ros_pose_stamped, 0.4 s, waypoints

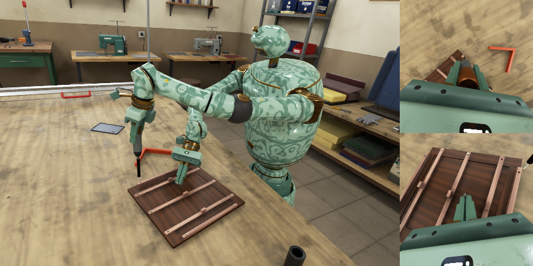R 579 229 37, 42 57 -70, 80 -60 -1, 2. L 725 186 211, 18 -11 -98, -50 -87 0, 30. Base. Camera 749 913 598, -29 -84 -45, -96 28 8
right_pose: {position: {x: 0.5788, y: 0.2293, z: 0.0372}, orientation: {x: -0.827, y: -0.411, z: -0.343, w: 0.174}}
right_gripper: {position: 0.0017}
left_pose: {position: {x: 0.7254, y: 0.1859, z: 0.2114}, orientation: {x: 0.961, y: -0.257, z: 0.102, w: 0.030}}
left_gripper: {position: 0.0298}
base: {forward: 0.0000, left: 0.0000, turn_left: 0.000}

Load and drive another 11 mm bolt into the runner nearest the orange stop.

right_pose: {position: {x: 0.5793, y: 0.2292, z: 0.0328}, orientation: {x: -0.827, y: -0.410, z: -0.344, w: 0.173}}
right_gripper: {position: 0.0000}
left_pose: {position: {x: 0.7248, y: 0.1859, z: 0.2115}, orientation: {x: 0.961, y: -0.257, z: 0.102, w: 0.030}}
left_gripper: {position: 0.0003}
base: {forward: 0.0001, left: 0.0002, turn_left: 0.000}
